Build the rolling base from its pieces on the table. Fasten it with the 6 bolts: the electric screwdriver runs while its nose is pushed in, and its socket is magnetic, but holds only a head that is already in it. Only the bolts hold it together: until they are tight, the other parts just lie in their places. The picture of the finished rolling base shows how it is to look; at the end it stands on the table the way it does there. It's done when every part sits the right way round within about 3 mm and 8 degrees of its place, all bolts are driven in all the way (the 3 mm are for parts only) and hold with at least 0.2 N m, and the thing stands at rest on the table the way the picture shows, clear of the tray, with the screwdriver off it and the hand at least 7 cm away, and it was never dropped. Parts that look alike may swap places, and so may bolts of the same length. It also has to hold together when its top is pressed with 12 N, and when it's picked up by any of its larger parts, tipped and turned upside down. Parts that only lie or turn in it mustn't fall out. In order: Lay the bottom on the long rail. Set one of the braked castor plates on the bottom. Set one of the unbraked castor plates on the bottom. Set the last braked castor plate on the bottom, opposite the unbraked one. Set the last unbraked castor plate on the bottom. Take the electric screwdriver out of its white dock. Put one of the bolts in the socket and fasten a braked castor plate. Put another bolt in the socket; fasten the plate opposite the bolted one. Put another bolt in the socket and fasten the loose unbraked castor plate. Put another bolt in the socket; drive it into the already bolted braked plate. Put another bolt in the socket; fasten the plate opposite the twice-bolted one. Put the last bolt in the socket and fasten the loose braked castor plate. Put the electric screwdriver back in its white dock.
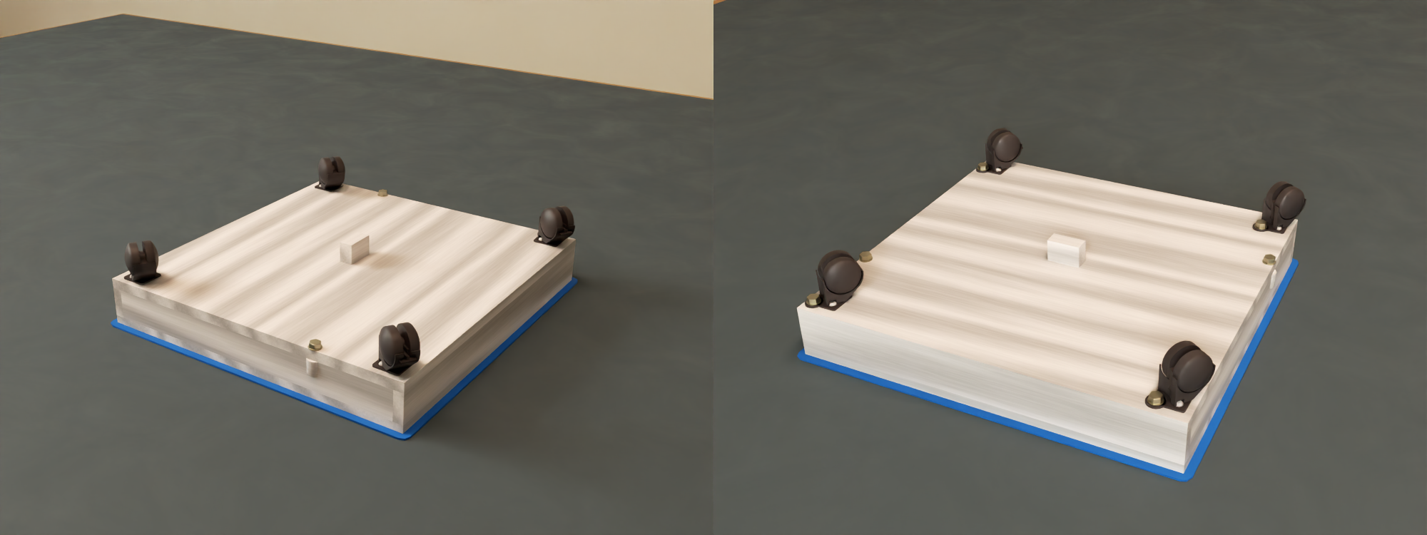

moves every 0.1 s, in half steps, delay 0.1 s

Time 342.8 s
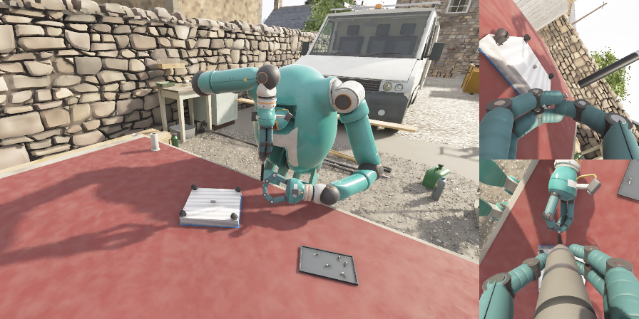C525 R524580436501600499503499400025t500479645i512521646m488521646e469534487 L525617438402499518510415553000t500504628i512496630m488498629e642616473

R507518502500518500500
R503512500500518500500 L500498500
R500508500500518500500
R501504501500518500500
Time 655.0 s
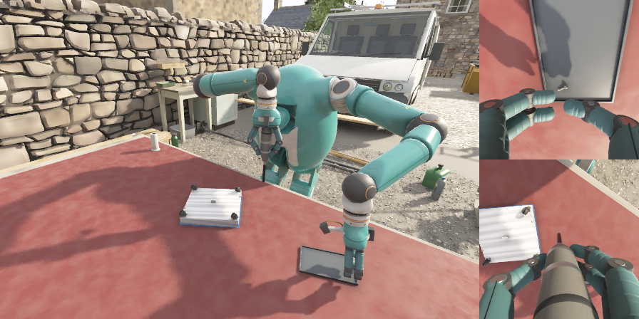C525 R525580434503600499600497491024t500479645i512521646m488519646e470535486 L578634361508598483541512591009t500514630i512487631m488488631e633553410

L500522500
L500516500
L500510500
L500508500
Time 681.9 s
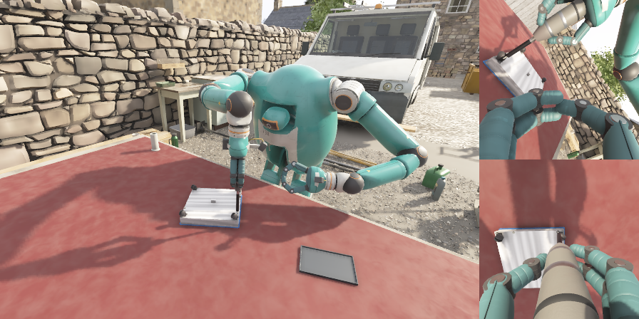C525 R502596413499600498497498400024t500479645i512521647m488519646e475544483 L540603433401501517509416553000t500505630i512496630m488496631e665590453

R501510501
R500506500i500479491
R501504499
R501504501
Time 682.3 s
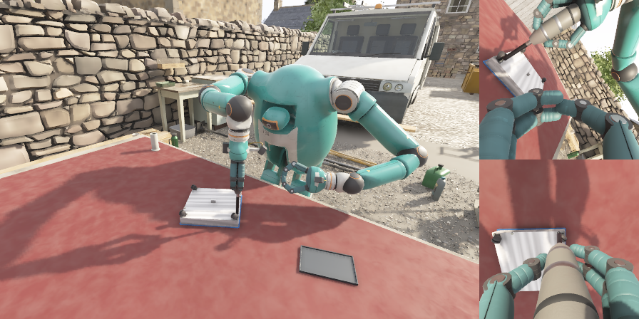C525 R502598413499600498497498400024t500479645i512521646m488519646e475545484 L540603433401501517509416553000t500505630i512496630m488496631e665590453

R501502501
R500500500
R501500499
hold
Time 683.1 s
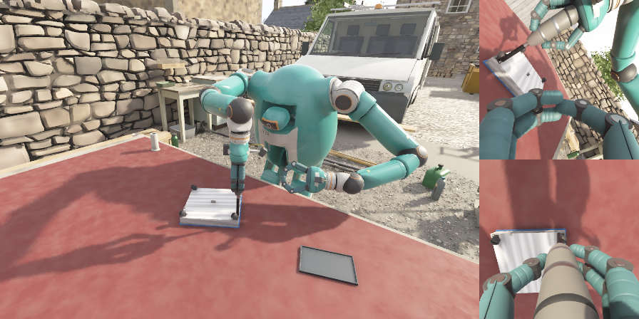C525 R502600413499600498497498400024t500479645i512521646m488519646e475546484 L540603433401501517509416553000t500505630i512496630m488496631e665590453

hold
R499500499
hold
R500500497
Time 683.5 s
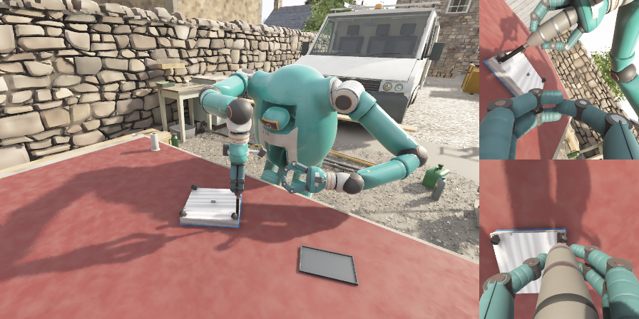C525 R502600413499600498497498400024t500479645i512521646m488519646e475547484 L540603433401501517509416553000t500505630i512496630m488496631e665590453

R501500499
hold
R501500501
hold
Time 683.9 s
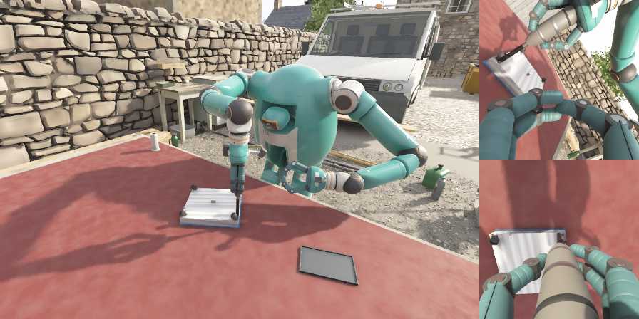C525 R502600413499600498497498400024t500479645i512521646m488519646e475547484 L540603433401501517509416553000t500505630i512496630m488496631e665590453

R500500503
R499500504
hold
R499500501
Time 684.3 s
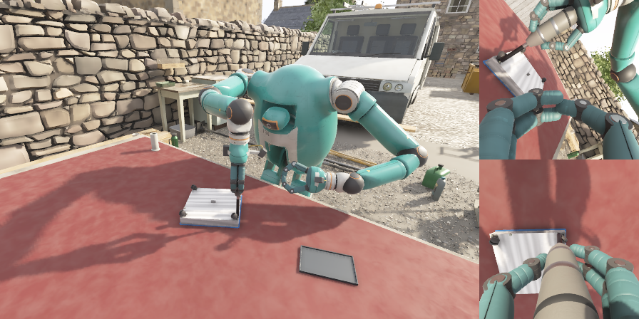C525 R502600413499600498497498400024t500479645i512521646m488519646e475547484 L540603433401501517509416553000t500505630i512496630m488496631e665590453

hold
R499498499
R500498497
R501498499
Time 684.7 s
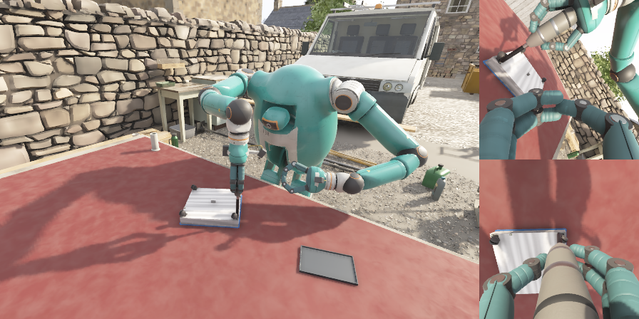C525 R502600413499600498497498400024t500479645i512521646m488519646e475547484 L540603433401501517509416553000t500505630i512496630m488496631e665590453

R503498500
hold
R501498501
hold
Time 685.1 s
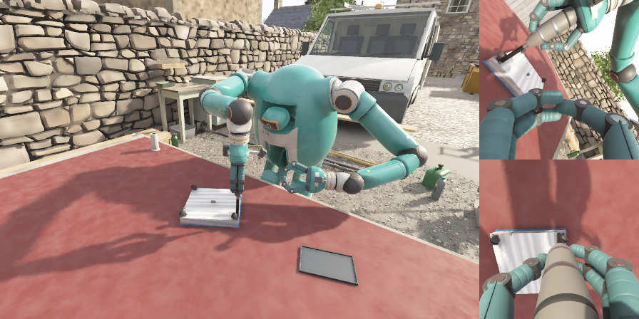C525 R502600413499600498497498400024t500479645i512521646m488519646e475547484 L540603433401501517509416553000t500505630i512496630m488496631e665590453

R500500503
R499500501
hold
hold
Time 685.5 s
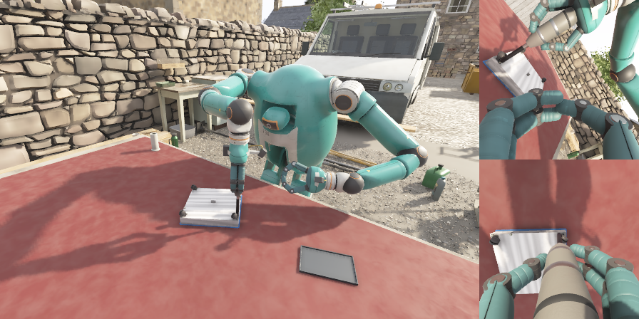C525 R502600413499600498497498400024t500479645i512521646m488519646e475547484 L540603433401501517509416553000t500505630i512496630m488496631e665590453

R500500500
hold
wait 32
R499504499
R499506499
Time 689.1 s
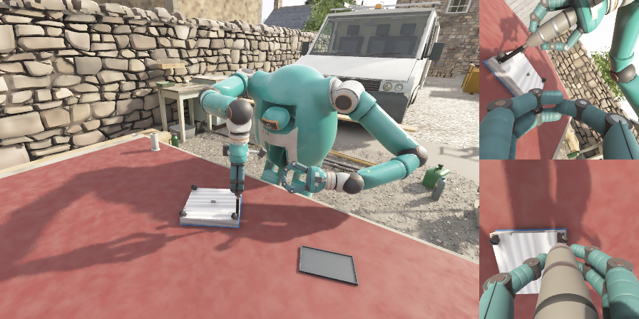C525 R502600413499600498497498400024t500479645i512521646m488519646e475547484 L540603433401501517509416553000t500505630i512496630m488496631e665590453

R500508500
hold
R500506500 L499500499
R500508500
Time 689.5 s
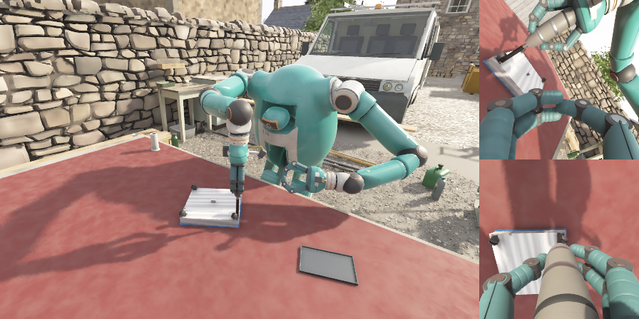C525 R502601413499600498497498400024t500479645i512521646m488519646e475547484 L540603433401501517509416553000t500505630i512496630m488496631e664590453

R499508501
hold
hold
R499508499
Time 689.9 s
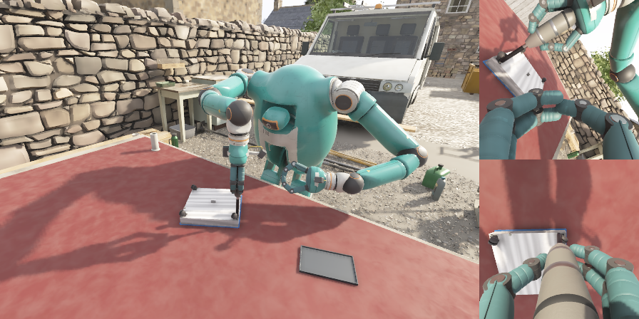C525 R502601413499600498497498400024t500479645i512521646m488519646e475547484 L540603433401501517509416553000t500505630i512496630m488496631e664590453

hold
R500508500
R500508500500500500500
hold
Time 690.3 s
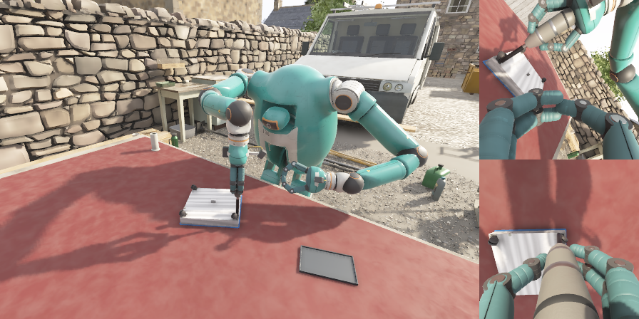C525 R502601413499600498497498400024t500479645i512521646m488519646e475547484 L540603433401501517509416553000t500505630i512496630m488496631e664590453

hold
R499508501
hold
hold
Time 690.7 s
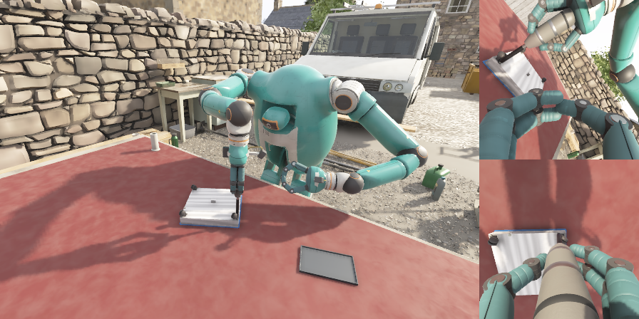C525 R502601413499600498497498400024t500479645i512521646m488519646e475548484 L540603433401501517509416553000t500505630i512496630m488496631e664590453

R500508500
hold
R500510500
hold
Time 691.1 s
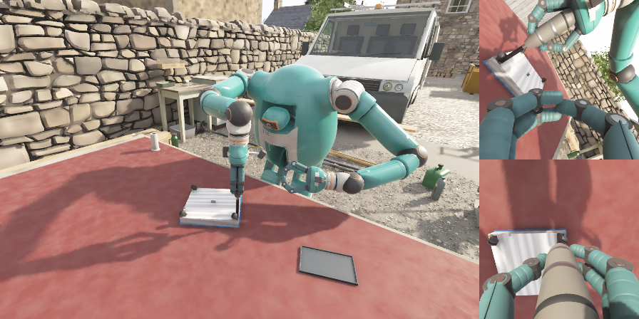C525 R502602413499600498497498400024t500479645i512521646m488519646e475548484 L540602433401501517509416553000t500505630i512496630m488496631e664590453

R500508500
hold
R500508500
hold
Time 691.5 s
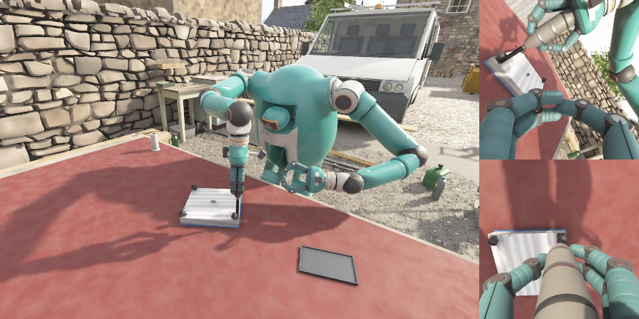C525 R502602413499600498497498400024t500479645i512521646m488519646e475548484 L540603433401501517509416553000t500505630i512496630m488496631e664590453

hold
R500510500
hold
Ri500480492
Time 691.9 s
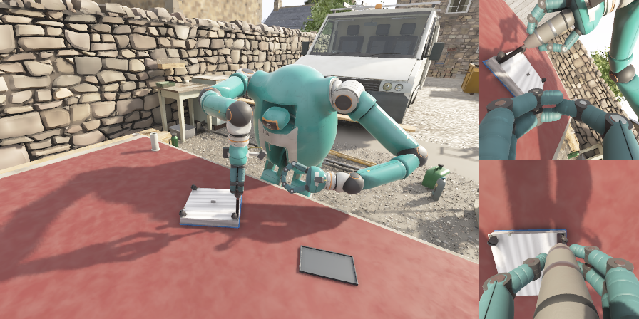C525 R502602413499600498497498400024t500479645i512521646m488519646e475548484 L540602433401501517509416553000t500505630i512496630m488496631e664590453

hold
hold
hold
hold
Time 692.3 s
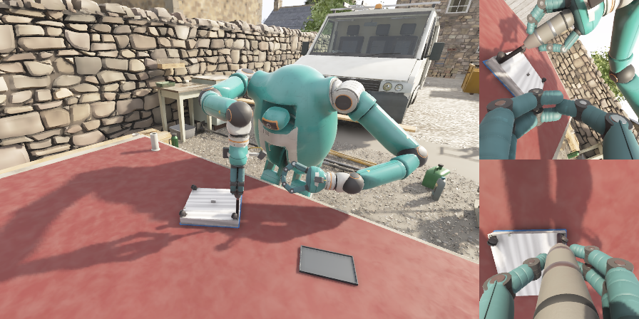C525 R502602413499600498497498400024t500479645i512521646m488519646e475548484 L540602433401501517509416553000t500505630i512496630m488496631e664590453

R500510500
hold
hold
hold
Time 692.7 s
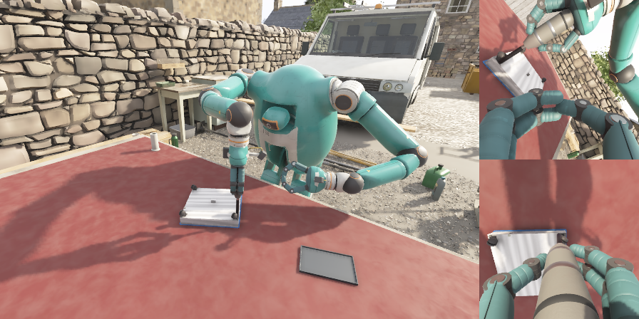C525 R502602413499600498497498400024t500479645i512521646m488519646e475548484 L540602433401501517509416553000t500505630i512496630m488496631e664590453

hold
hold
hold
hold
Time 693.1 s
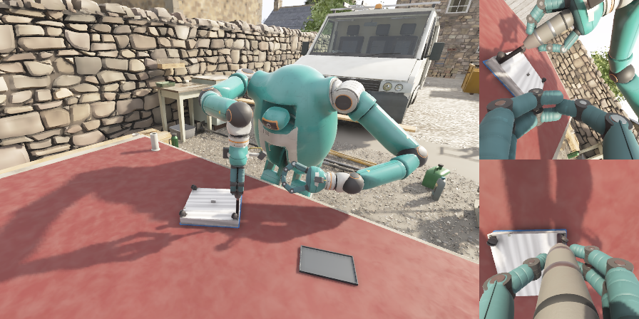C525 R502602413499600498497498400024t500479645i512521646m488519646e475548484 L540602433401501517509416553000t500505630i512496630m488496631e664590453

R500510500
hold
hold
hold
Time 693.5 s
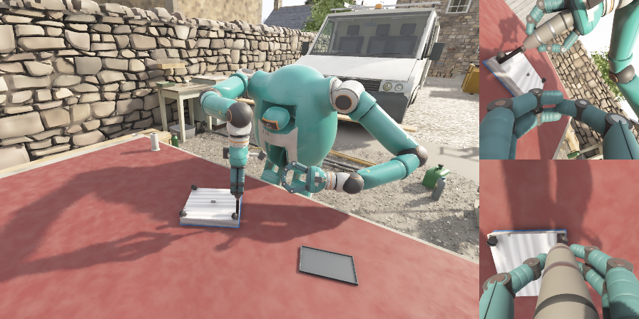C525 R502602413499600498497498400024t500479645i512521646m488519646e475548484 L540602433401501517509416553000t500505630i512496630m488496631e664590453

hold
hold
R499510501
hold
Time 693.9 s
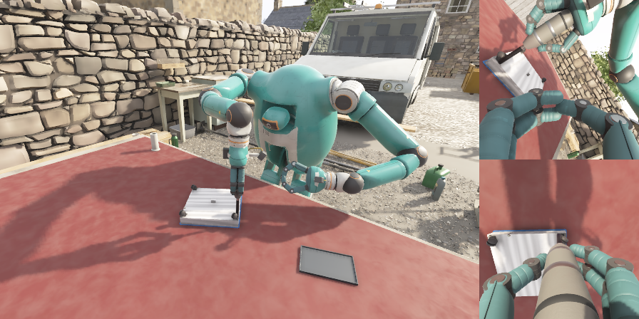C525 R502602413499600498498498400024t500479645i512521646m488519646e475548484 L540602433401501517509416553000t500505630i512496630m488496631e664590453

hold
hold
hold
hold
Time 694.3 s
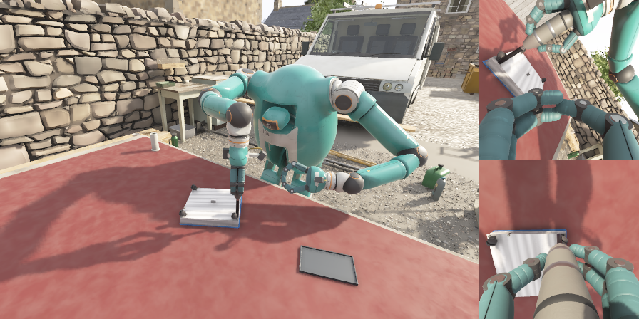C525 R502602413499600497498497400024t500479645i512521646m488519646e475548484 L540602433401501517509416553000t500505630i512496630m488496631e664590453

hold
hold
hold
hold
